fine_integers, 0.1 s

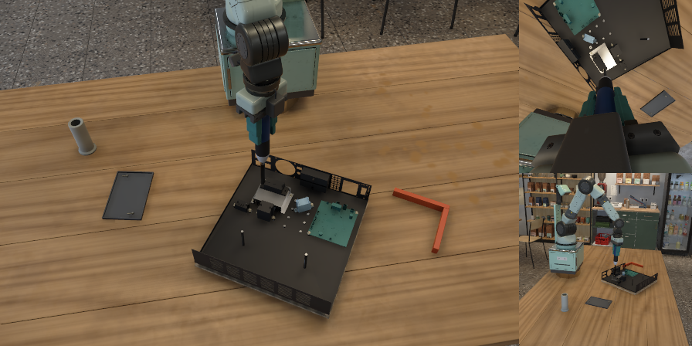R 385 -71 228, -2 -1 -100, 60 -80 0, 32. Camera 1050 -164 892, -64 8 -76, 15 99 -2
38533,-7055,22781,29734,9990,-293,3199

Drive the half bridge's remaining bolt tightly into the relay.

38338,-7290,22680,28142,13739,-208,90
